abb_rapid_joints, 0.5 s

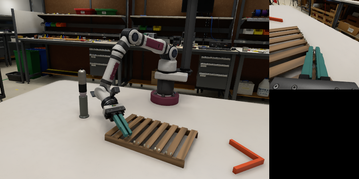R joints 31 67 86 67 79 5, 527 -60 58, 62 70 -36, 75 -66 2, 6. Camera 1126 136 428, -91 -27 -31, -29 96 3
MoveAbsJ [31.4,66.7,86.3,67.1,78.9,5.5], vmax, fine, tool0;
g_MoveTo 6.0;

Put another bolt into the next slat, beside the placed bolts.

MoveAbsJ [31.2,68.0,85.4,68.0,79.3,5.0], vmax, fine, tool0;
g_MoveTo 4.1;
